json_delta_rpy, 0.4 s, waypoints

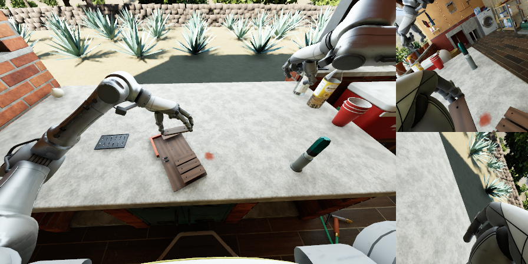R 619 -410 317, 17 -39 -91, 91 42 0, 30, tips 14 19 122, 16 83 124, 7 47 80, -11 44 71. L 503 65 180, -9 -23 -97, -3 97 -22, 98, tips 9 7 133, 26 -107 136, 7 -107 136, -11 -46 60. Base. Camera 135 -4 548, 69 -3 -72, -4 -100 0

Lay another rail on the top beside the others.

{"right": {"position": {"x": 0.2, "y": -0.2, "z": -0.1}, "thumb": {"thumb_x": 0.3, "thumb_y": -0.1, "thumb_z": 0.0}, "index": {"index_x": -0.1, "index_y": 0.0, "index_z": 0.0}, "middle": {"middle_x": 0.0, "middle_y": 0.0, "middle_z": 0.1}, "ring": {"ring_x": 0.0, "ring_y": -0.5, "ring_z": -0.6}}, "left": {"position": {"x": 7.6, "y": -3.2, "z": -98.2}, "rotation": {"roll": 11.1, "pitch": -4.4, "yaw": 21.5}, "grip": 0.80, "thumb": {"thumb_x": -4.0, "thumb_y": -14.1, "thumb_z": 1.9}, "index": {"index_x": -1.0, "index_y": 5.3, "index_z": 1.4}, "middle": {"middle_x": -0.8, "middle_y": 6.6, "middle_z": 0.6}, "ring": {"ring_x": 0.0, "ring_y": 0.8, "ring_z": 0.6}}}
